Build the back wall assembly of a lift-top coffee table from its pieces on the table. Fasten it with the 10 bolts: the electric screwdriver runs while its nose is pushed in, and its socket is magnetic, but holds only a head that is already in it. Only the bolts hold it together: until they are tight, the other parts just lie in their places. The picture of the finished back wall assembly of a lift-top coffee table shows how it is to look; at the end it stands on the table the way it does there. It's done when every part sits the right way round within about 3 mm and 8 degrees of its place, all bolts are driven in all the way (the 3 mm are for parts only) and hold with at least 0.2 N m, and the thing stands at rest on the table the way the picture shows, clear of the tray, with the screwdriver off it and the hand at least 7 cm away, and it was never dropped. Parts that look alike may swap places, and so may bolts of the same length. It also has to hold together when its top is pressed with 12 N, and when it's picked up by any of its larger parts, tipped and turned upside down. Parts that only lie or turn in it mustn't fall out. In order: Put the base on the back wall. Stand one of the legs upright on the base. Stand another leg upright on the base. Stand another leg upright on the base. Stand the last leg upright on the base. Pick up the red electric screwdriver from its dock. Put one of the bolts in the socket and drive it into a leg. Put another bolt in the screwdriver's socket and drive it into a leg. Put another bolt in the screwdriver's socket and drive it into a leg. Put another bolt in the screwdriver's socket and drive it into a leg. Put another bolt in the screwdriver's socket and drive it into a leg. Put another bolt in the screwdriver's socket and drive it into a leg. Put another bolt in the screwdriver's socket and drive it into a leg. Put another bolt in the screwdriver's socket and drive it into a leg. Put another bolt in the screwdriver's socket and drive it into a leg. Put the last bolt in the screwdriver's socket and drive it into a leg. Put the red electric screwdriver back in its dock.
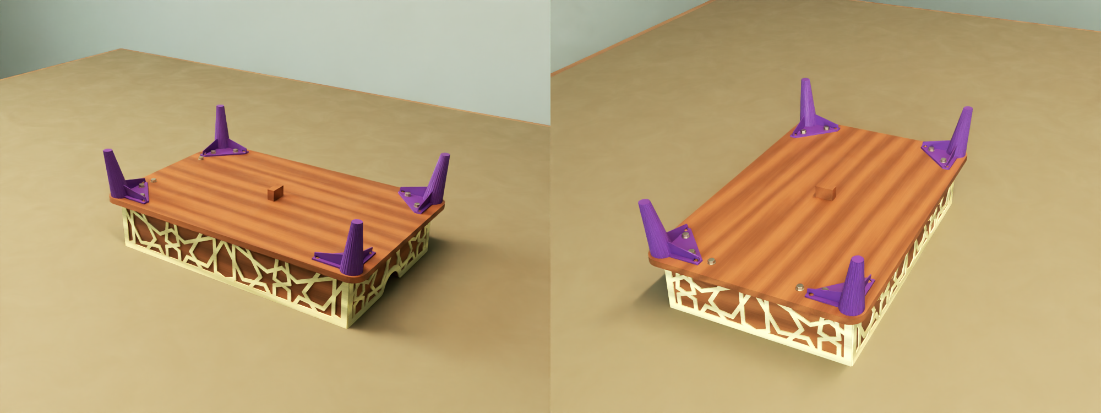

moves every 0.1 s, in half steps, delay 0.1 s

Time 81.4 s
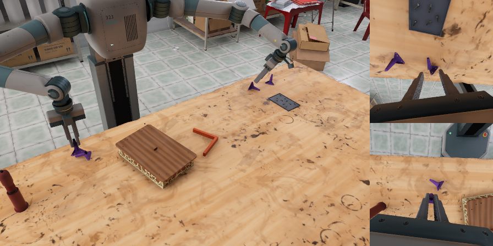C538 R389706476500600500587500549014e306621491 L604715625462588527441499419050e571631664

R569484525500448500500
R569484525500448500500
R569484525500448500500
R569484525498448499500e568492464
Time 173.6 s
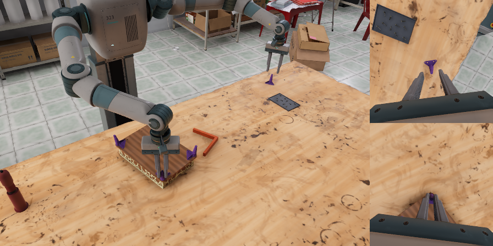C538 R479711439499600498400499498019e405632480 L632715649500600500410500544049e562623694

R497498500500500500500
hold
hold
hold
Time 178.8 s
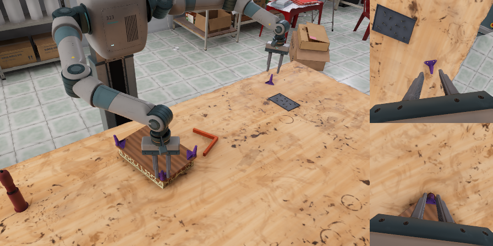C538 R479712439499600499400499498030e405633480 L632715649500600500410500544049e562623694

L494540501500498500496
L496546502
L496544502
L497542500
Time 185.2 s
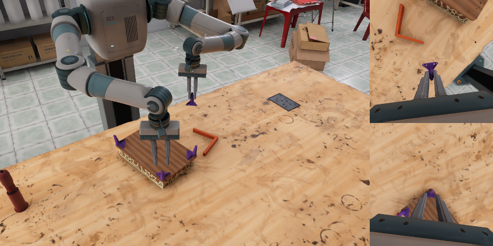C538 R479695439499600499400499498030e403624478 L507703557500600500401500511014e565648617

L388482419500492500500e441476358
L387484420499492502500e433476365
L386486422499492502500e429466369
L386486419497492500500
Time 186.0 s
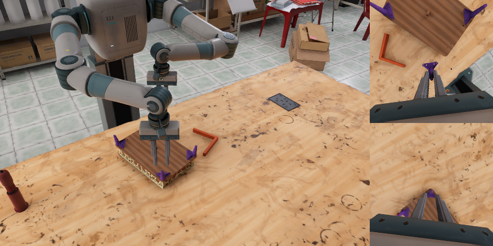C538 R479695439499600499400499498030e403623478 L473699532500600501400500502014e544641576

L418526446497492500500
L444546464
L469548481497496500500
L488536493
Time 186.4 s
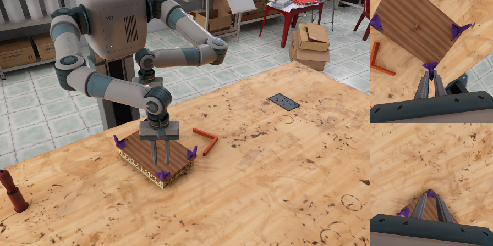C538 R479695439499600499400499498030e403623478 L459702523500600501400500498014e532643565

L496520499
hold
hold
hold
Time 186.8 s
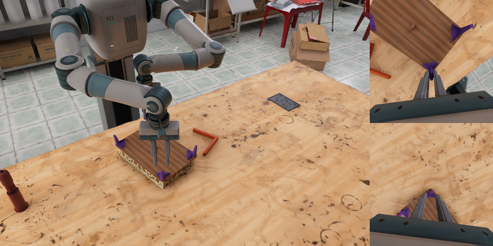C538 R479695439499600499400499498030e403623478 L458707522499600500400499497014e530646564

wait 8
L500504503502498501500
L500514503
L502520504503498502500
L502520504
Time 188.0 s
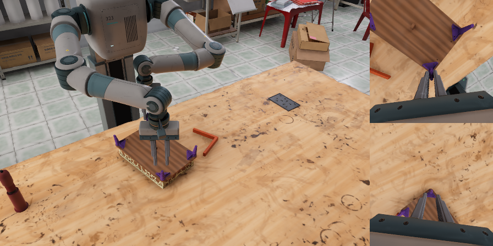C538 R479695439499600499400499498030e403623478 L458707522499600501400499497014e530647565

L500514503
hold
hold
hold
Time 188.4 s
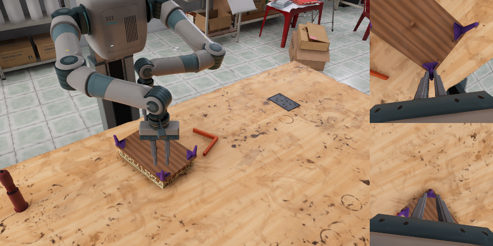C538 R479695439499600499400499498030e403623478 L458710522498600502400498496014e530649565

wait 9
L500500503
L501500506
L501502506
L499502507
L498502506
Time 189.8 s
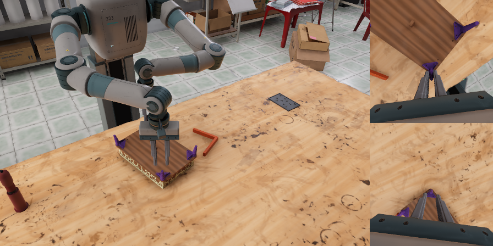C538 R479695439499600499400499498030e403623478 L458711522498600502400498496014e530649566

hold
L498502503
L500500503
L503500502
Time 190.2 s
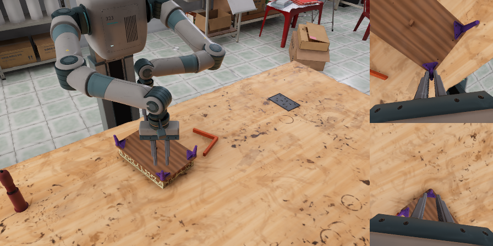C538 R479695439499600499400499498030e403623478 L458711522498600501400499496014e530649566

hold
L503500502
L502502501500500500500
L499502502
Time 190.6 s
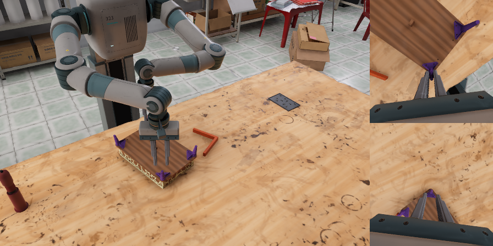C538 R479695439499600499400499498030e403623478 L458711522498600501400498496014e531649566

hold
hold
L500500503
L502500504
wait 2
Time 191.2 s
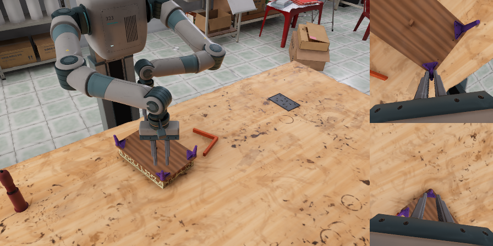C538 R479695439499600499400499498030e403623478 L458712522498600501400498497014e531650566

hold
hold
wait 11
L502500504500500500516
hold
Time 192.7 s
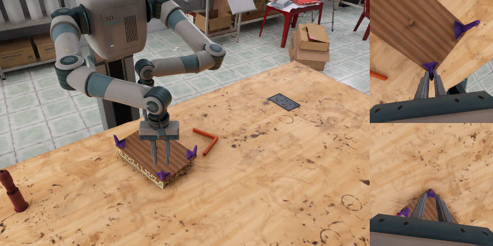C538 R479695439499600499400499498030e403623478 L458712522498600501400498497017e531650566

hold
L499498502
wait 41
L500496503
L500480503
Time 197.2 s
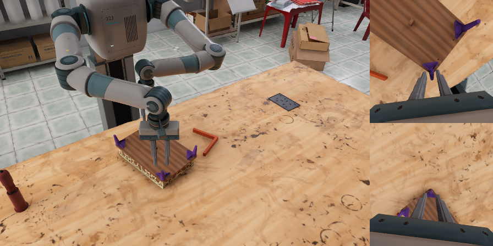C538 R479695439499600499400499498030e403623478 L458712522498600501400498497030e531650566

L501460506
L502440504
L500430503
L500430500
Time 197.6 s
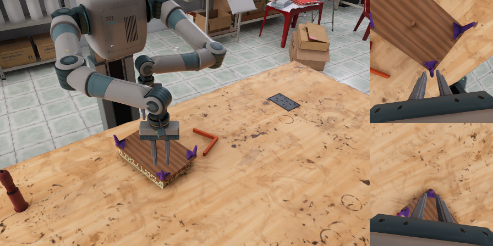C538 R479695439499600499400499498030e403623478 L458706523498600501400498497030e531647566

L499436502
L500456503
hold
hold
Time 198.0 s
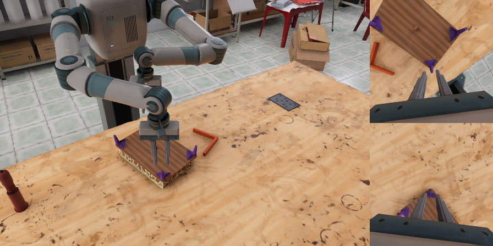C538 R479695439499600499400499498030e403623478 L458698523498600501400498497030e532642564

hold
hold
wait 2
B500506500
B500519500
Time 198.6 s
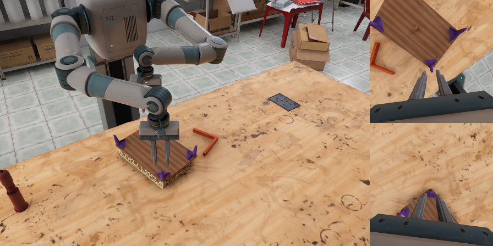C538 R479695439499600499400499498030e403623478 L459697523498600501400498497030e532641564

B500536500
B500549500
B500554500
B500552500
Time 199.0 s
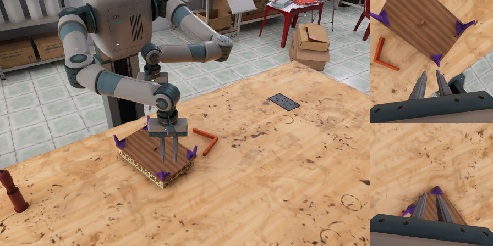C538 R489695445499600499400499498030e414623485 L468697529498600501400498497030e543641571

B500541500
B500525500
hold
R490500497
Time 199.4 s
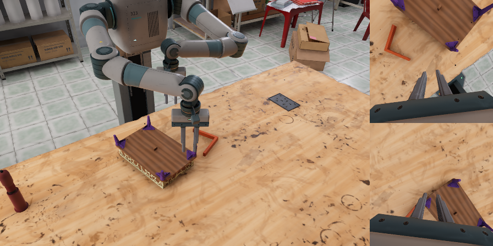C538 R505694456498600499400498498030e428623495 L484697540497600501400497497030e557641580

hold
hold
hold
hold
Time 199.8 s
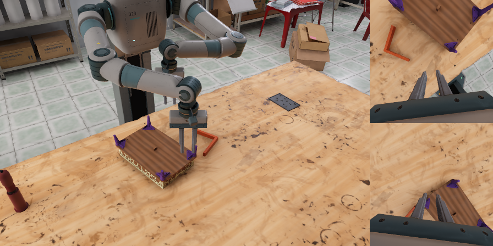C538 R503695455499600499400499498030e428623495 L482697539498600501400498497030e556641580

hold
hold
hold
hold
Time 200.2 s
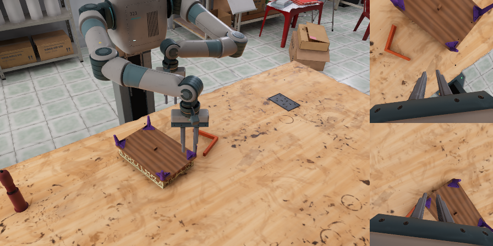C538 R504695455499600499400499498030e428623495 L483697539498600501400498497030e557641581

hold
hold
hold
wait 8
R496496502500502500504 L505498504500500500503
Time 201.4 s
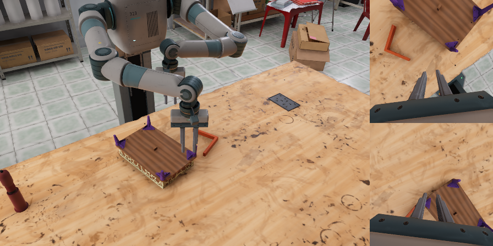C538 R504695455499600499400499498030e428623495 L483697539498600501400498497030e557641580

R478494498500506500500 L521500512500504500500
R455490493500512500500 L544500519500508500495
R427486484500520500500 L572502531500512500500
R402482477500526500500 L596504539500516500500
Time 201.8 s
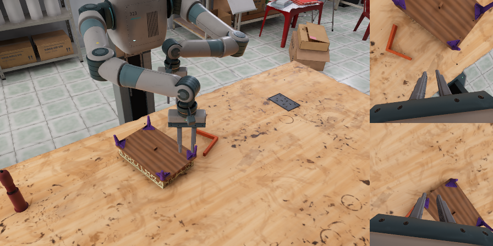C538 R500694454499600499400499501034e426623494 L487697540498600501400498499028e558641582

R381478474500532500500 L613508544500520500500
R368476474500534500504 L623512547500522500497
R363474475501536498500 L628514546498522499507
R360474472501536498506 L632514549498522499500
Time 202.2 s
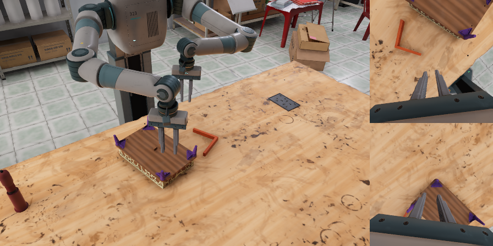C538 R483691450499600499402499517038e410622490 L503699546498600501400498509025e570641594

R361474471501538498500 L633512550498522499500
R360474468500538500500 L634510553500524500500
R363476467502538501500 L632508552500524500500
R363476467502536501505 L632508552500524500496
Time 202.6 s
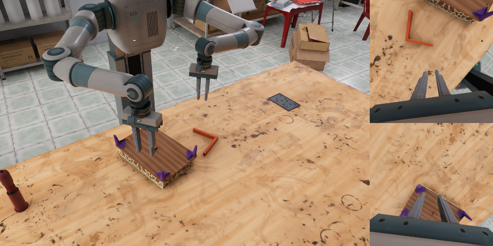C538 R462688445500600499407500536041e390620488 L523701554498600501402498521025e583640611

R362478469502536501500 L630510550500522500500
R359476469500536500500 L632512549500522500496
R359474469500538500500 L632512552500522497500
R361472471500538500505 L634512553500522497500e532480606
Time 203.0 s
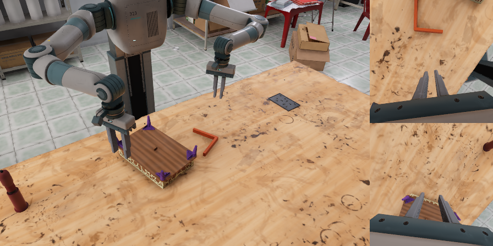C538 R441685440500600499415500553046e374619490 L543702561498600501405498532020e591638629

R362474469500538500500 L635510554500524497500
R363476467500536500500 L638510554500524500500
R363478465500536500500 L636510553500524500500
R362480466500536500505 L638510551498522499497
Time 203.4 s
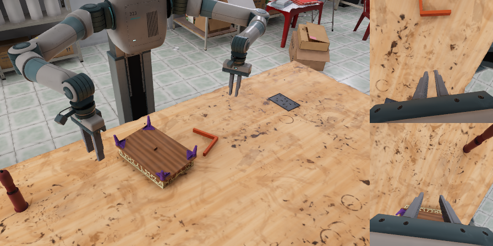C538 R420681435500600499427500569051e360618493 L564704568498600501410498544020e596635645

R362478466500538500500 L637510548498522499500
R360478468500538500500 L637510548498522499495
R360476468500538500500e453486522 L634510549498522499505
R362476466499536502505 L632510552500524497500
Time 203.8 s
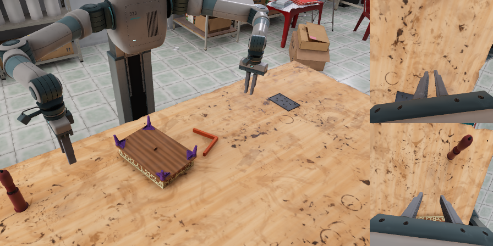C538 R400678430500600500442500582056e349617497 L584706575498600500416498554015e597633658

R360476468499536502500 L632510552500524497500
R362476469499536502500 L632510552500524497500
R362476469500538500500 L632510552500522497500
R364476470500538500505 L632510552498522499496
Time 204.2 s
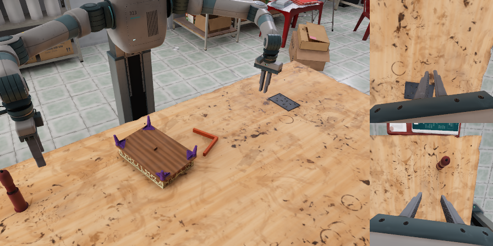C538 R379675425500600500459500591061e342615501 L604708582499600500423499564015e597632667

R364476470500538500500 L632512552498522499500
R366478470499536502500 L632512552498524499500
R374490473500534503500 L635514551500524497500
R390510478500532503503 L634516549500522497500
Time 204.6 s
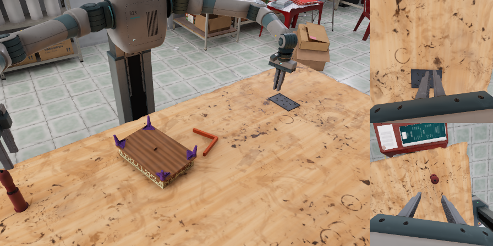C538 R358672420501600500477500597066e339614502 L624710590498600500432499573011e597631670

R420534486500528503500 L623526547500520497500
R451548492499522502500 L603538540501520498503
R476540499 L571550530501518498500
L544554519500514497496
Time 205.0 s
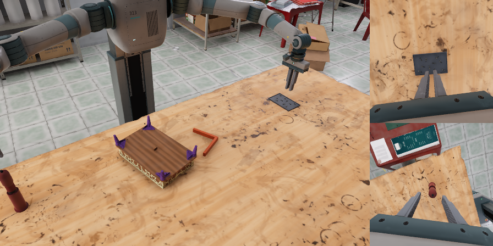C538 R346676417500600501492499600069e341614501 L643714596499600500440499580014e597632668

L520542510
L508524506500504497500
hold
hold
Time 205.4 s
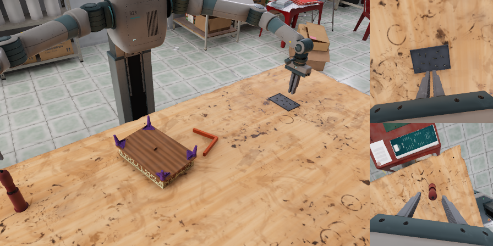C538 R346678417500600500493500600069e340616502 L646720598499600500444500583009e597635666

hold
hold
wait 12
R504504505500500500488
R511520511
